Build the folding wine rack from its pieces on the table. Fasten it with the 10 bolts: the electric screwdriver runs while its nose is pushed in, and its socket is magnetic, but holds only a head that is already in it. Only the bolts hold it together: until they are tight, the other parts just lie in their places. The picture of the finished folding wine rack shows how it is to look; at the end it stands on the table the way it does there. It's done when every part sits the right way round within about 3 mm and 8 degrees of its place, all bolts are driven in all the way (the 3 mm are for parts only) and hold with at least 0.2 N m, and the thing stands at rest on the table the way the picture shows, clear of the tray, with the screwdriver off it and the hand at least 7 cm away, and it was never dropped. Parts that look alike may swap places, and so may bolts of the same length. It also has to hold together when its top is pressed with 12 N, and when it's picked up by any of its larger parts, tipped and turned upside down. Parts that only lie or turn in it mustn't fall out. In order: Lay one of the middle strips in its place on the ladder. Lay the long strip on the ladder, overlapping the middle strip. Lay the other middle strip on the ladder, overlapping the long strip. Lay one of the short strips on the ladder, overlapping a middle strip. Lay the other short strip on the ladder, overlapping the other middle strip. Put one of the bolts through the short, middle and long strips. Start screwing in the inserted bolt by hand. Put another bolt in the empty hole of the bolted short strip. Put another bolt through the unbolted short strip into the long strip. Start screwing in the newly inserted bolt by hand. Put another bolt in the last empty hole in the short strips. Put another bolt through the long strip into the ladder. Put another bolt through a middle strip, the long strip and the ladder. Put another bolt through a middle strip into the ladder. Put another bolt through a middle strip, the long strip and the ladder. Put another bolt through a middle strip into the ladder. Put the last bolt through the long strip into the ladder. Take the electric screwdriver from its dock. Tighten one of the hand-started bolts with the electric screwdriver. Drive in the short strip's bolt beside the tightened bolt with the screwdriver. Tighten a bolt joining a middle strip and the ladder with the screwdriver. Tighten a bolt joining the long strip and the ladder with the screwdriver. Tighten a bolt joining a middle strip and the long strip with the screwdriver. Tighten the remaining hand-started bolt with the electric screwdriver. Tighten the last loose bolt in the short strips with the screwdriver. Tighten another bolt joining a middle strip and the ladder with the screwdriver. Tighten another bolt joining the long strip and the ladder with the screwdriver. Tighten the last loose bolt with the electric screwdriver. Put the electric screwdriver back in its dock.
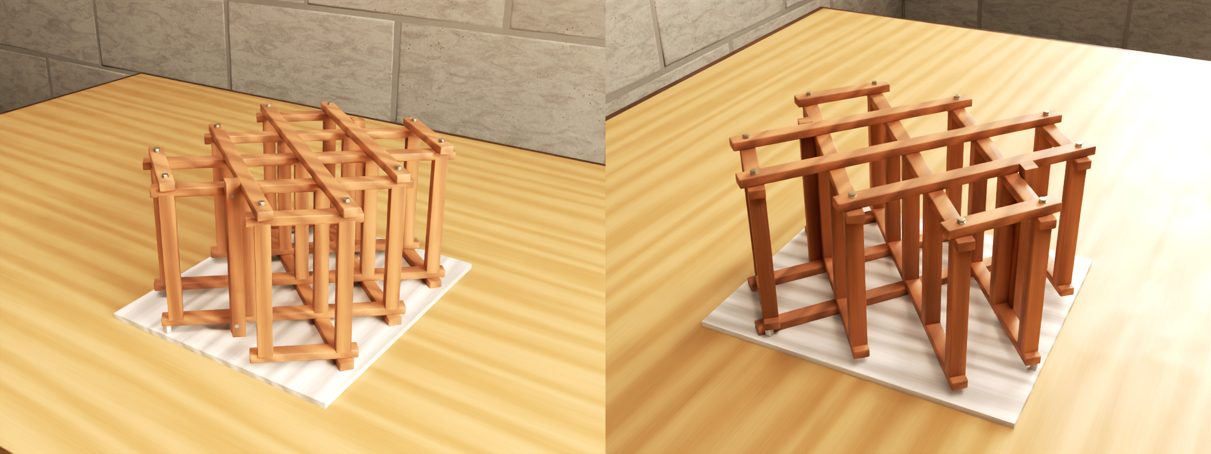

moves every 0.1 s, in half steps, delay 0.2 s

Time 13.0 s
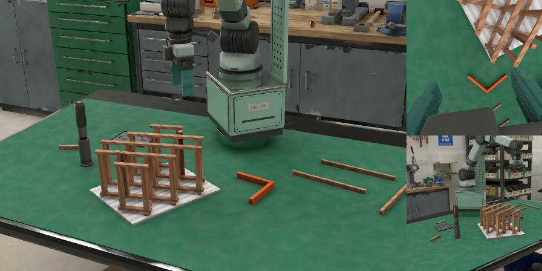C523 R485630639500600499469501595094e512553713

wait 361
R500496500
R500486500
R504476499500496500494
R514474500500484500500
R529486503500474500481
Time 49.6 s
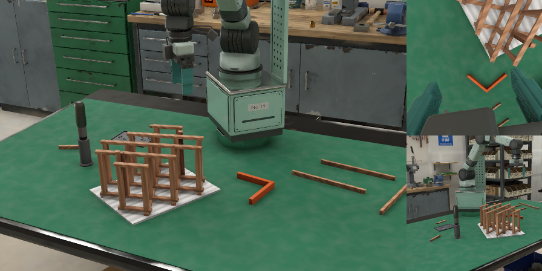C523 R485629639500600499469501595094e512553714

R546506506500466500500
R560526506500462500485
R566540509500462500500
R571548510500460500486
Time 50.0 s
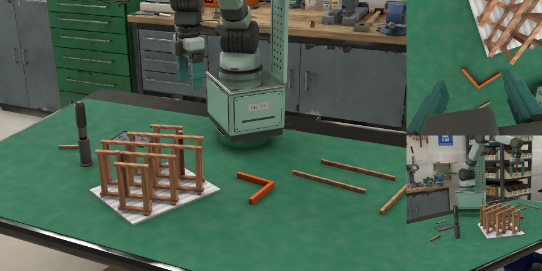C523 R494628640500600499448501585060e515550716

R573550512500460500500
R571550512500462500492
R573552512500462500500
R573552512500460500496
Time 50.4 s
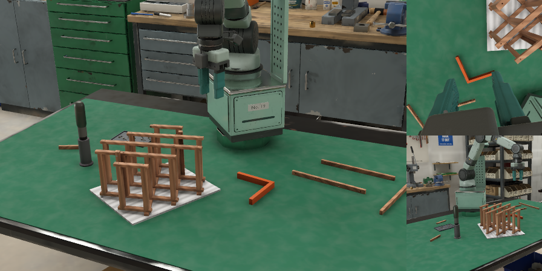C523 R509639642500600499426500567038e518549717

R573554514500460500500
R576554515500460500500
R572552516500462500500
R572550516500462498500
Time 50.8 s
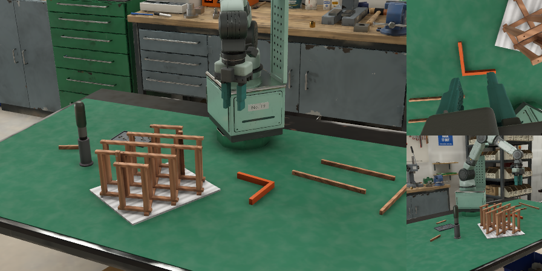C523 R524650645499600499410500543034e522550715

R572552518500460500500
R572552518500460500500
R570552518500462500500
R570554520500462500500
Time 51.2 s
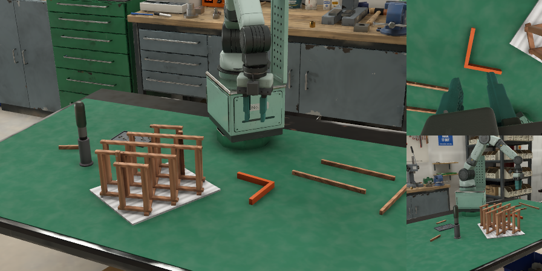C523 R539661648500600499401500516034e526552712

R571554522500462500500
R569554523500460500500
R567552521500460500500
R568552521500460498500
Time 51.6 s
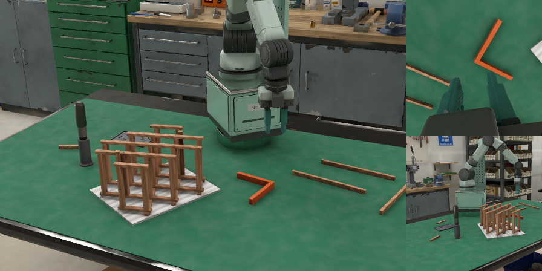C523 R552671652500600499400500492034e529554708

R569554525502462498500
R567554525500462500500
R567554525500462500500
R568554527500462500500
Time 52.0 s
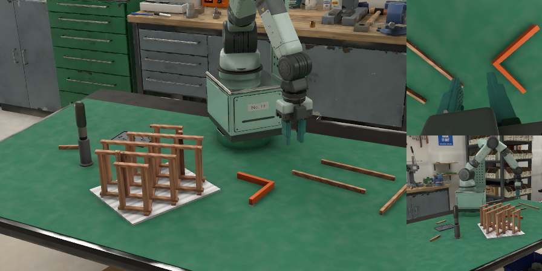C523 R566682657500600500407500464034e536560702

R566552527500462500500
R566554527500460500500
R566556527500460500500
R561556526500462498500
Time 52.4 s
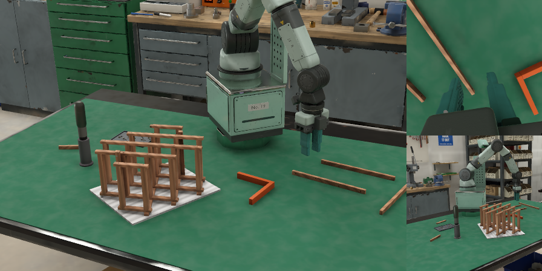C523 R582695664500600500423500436034e548569695

R551550524500468498500
R538546518500474500500
R517536507498486500500
R504526501
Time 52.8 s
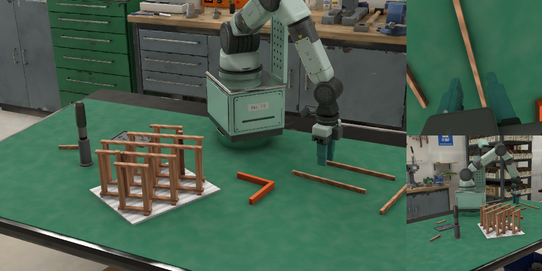C523 R593705669500600500440500420034e557577692

R500512500
R500504500500500500500
R500500500
hold
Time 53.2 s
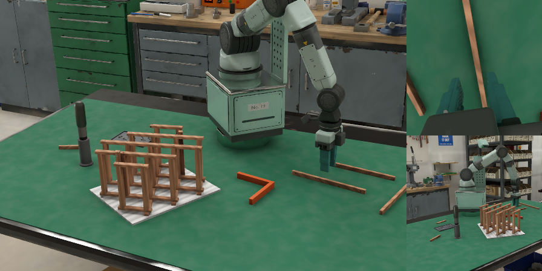C523 R593709669500600499442500418034e559579691

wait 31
R500500500500500500496
R497508496
R495518493500500500490
R492536489
R492548489500502500500
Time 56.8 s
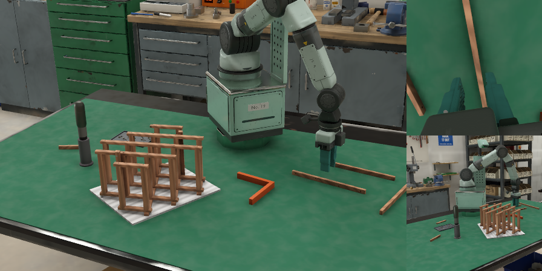C523 R593710668500600499442500418024e559581691

R492540491
R494524491
R494508491
R492500491
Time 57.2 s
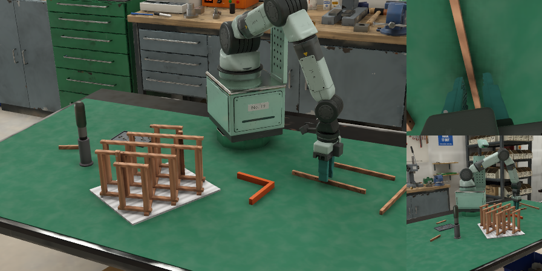C523 R591718666500600499441500419024e560587688

R492496491
R494496491
R497496494
hold
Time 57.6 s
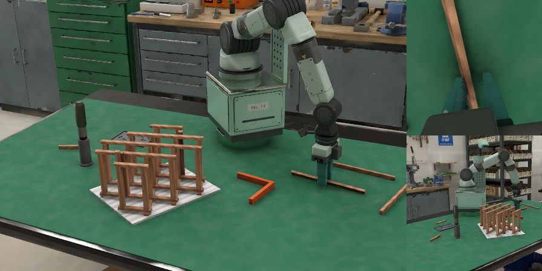C523 R590718664500600499441500419024e559587687

hold
hold
hold
hold
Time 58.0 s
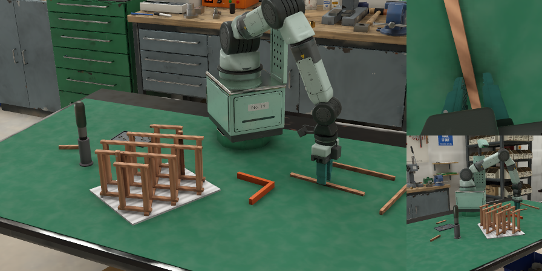C523 R590718664500600499441500419024e558587687

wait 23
R500500500500500500505
R502504502
R505508507
R505512507500498500497
R503514504
R500512500500500500500
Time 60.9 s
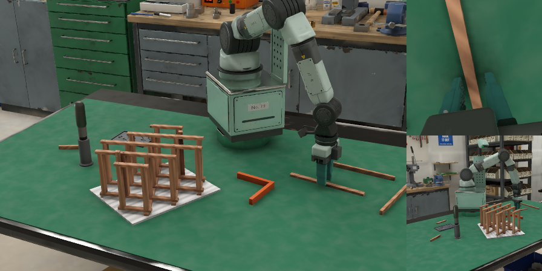C523 R590719665500600499441500419029e559587687

R500508500
R500504500
R500504500
hold
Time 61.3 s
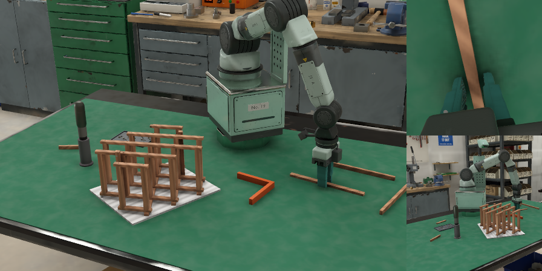C523 R591721665500600499442500419026e560589686

hold
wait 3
Re511498504
hold
hold
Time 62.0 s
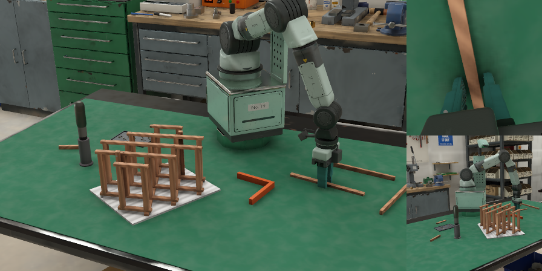C523 R591721665500600500442500419026e561589687

hold
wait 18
R500502500500500500474
hold
hold
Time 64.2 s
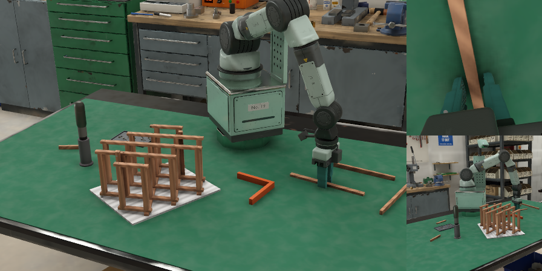C523 R591721665500600499442500419026e562589687

hold
hold
hold
hold
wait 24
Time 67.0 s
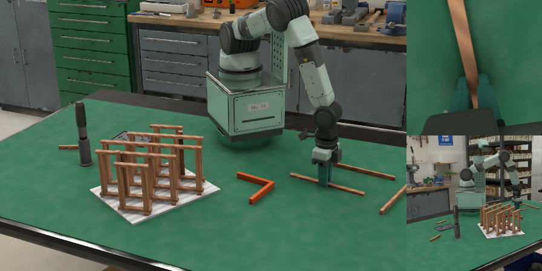C523 R591721665500600500442500419013e562589687

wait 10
R500498500
R500488500
R500470500500502500500
R500446500500506500500
R494428499500510500500
R484412499500516500500
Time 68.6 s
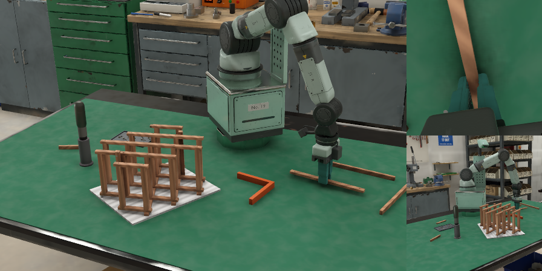C523 R590715665500600499440500420013e560585689

R465408496502520500500
R446412493502522500500
R425426491500522500500
R413446489500522500500
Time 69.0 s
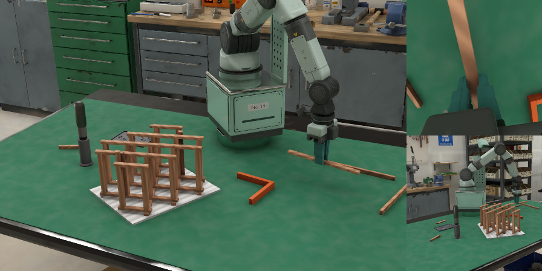C523 R583697664501600499430500429013e550570695

R400458487500524502500
R397466489502524502500
R397470491502522500500
R397472493500522500500
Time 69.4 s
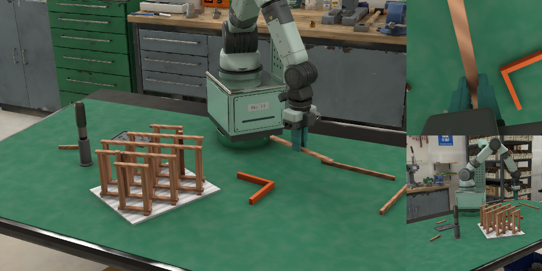C523 R564687662500600500419500441013e536562700

R396474496500522500500
R396474500500522500500
R393476502500524500500
R395474502500522502500
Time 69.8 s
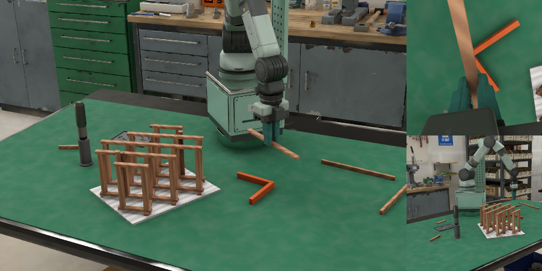C523 R542682661501600500411500455013e523557705

R393476504500522502500
R395478506500522500500
R396480508500522500500
R394480510500524500500
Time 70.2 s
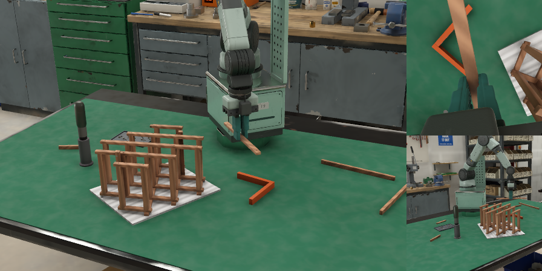C523 R523677661500600499405500468013e515554710

R393480512500524502500
R393482514502522502500
R397486516502522500500
R398490518500522500500
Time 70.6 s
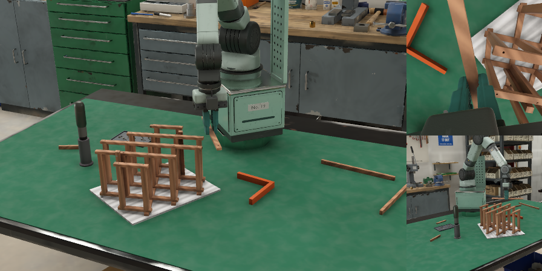C523 R498672664500600500401500486013e504553717

R404498519500522500500
R424514517500520500500
R445528513500516500500
R473530507
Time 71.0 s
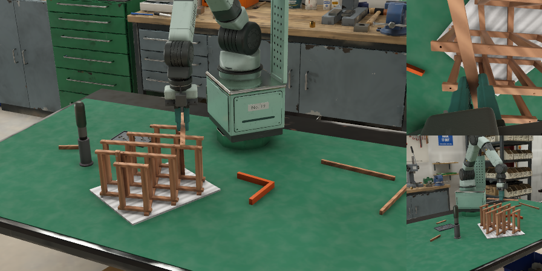C523 R479672667500600500400500501013e495554720

R492522501
R500510500
hold
hold
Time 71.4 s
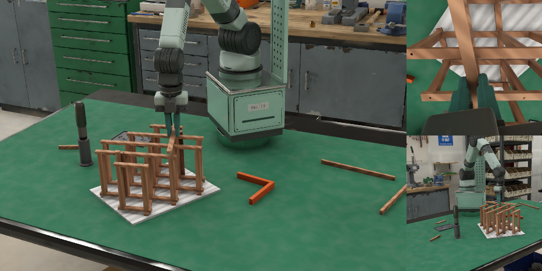C523 R475677668500600500400500505013e493557719

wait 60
R500502500
R503506504498502500500
R503512506
R503514504
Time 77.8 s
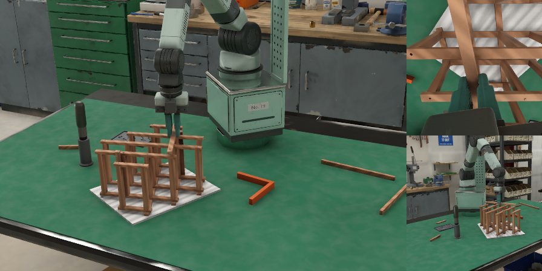C523 R475677669500600500400500505013e493557719

R502514502
R502510500
R500506500
R500504500
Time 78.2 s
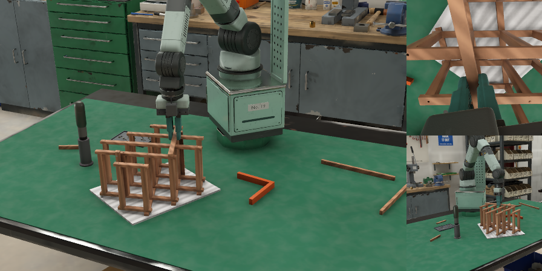C523 R476680669500600499400500505013e492557718

R500506500
hold
hold
hold
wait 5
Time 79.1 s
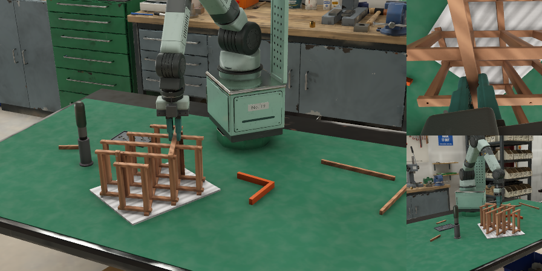C523 R476680669500600499400500505013e492558717

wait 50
R500502500
R500502500500500500514
R500502500500500500511
hold
R500500500
hold
hold
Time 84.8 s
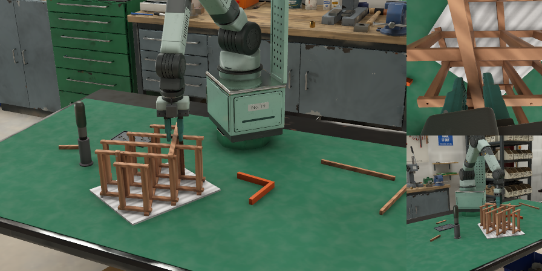C523 R476681669500600499400500505024e492558717

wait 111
R500496500
R500486500
R508474497500502500504
R527466489500506500500
R553466481500508500500
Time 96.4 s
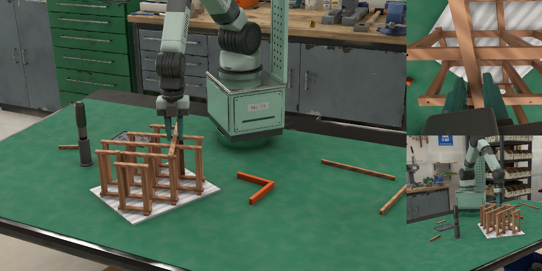C523 R476680669500600499400500505024e492557718

R578476472500510500500
R595490465500510500503
R603500464500510500500
R601506464500510500500
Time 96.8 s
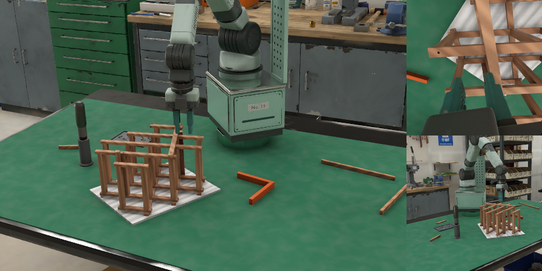C523 R488673665500600499401500512031e502553717

R604508466500510500500
R589506473500510498500
R551504487e499506492
R514502498500502500505e460508503
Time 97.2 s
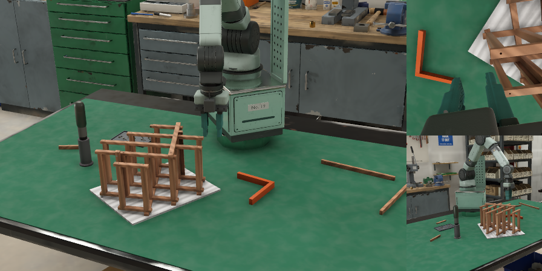C523 R507674658500600499402500518031e511554712

Re446510507
R500500500500500500497e446514507
Re446516507
Re444518508
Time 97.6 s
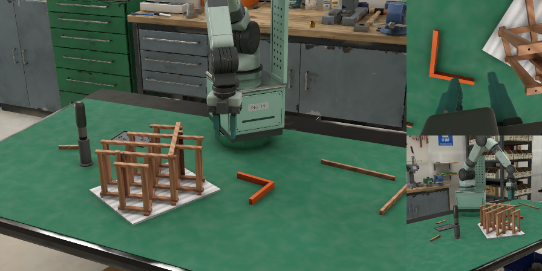C523 R514675657500600499402500521036e507556712

Re444522508
Re441526508
R523502492500502500500e465524496
R564504481500506500500
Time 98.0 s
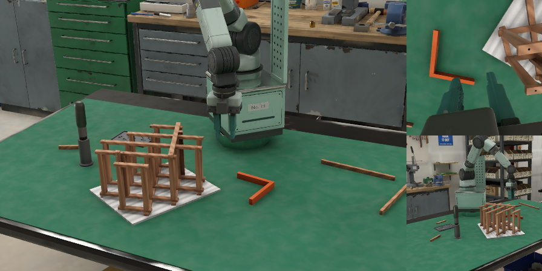C523 R514674657500600499402500521033e492561713

R595506475500508500500
R605510476500510500500
R608512477500510500500
R612512481500510500500e559518455
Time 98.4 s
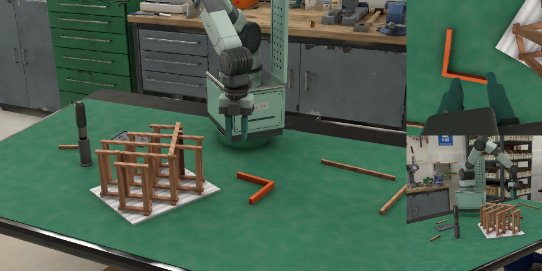C523 R527675653500600499403500525033e499564706

R608512481500510500500
R609512483500510498500
R607514484498510498500
R609514487500510500500
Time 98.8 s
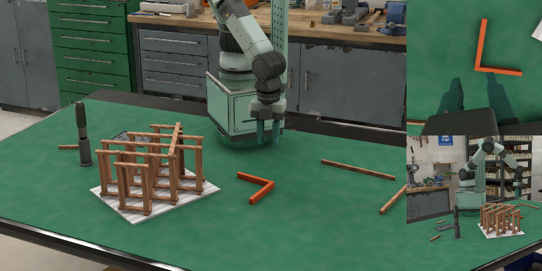C523 R548678650500600500405500531033e508567699

R608514490500512500500
R606514492500510500500
R610514491498510500500e571532474
R606514494500510500500
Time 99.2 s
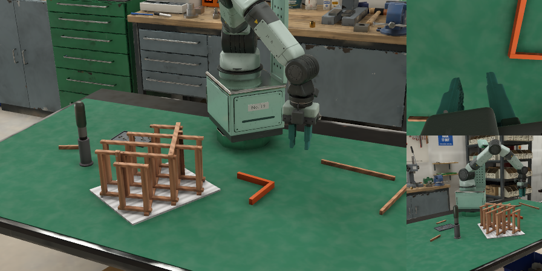C523 R573681647500600500408500540033e528573690

R611516495500510498500
R607516498500510498500
R608516500498510500500
R606516502498510500500
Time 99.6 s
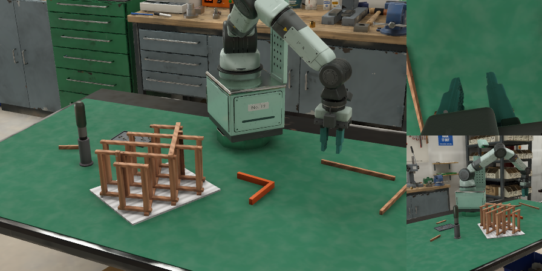C523 R596684646500600500411500546033e543581686

R611518505500510500500
R605520506500510500500
R603524507500510498500e576556505
R603526509498510498500
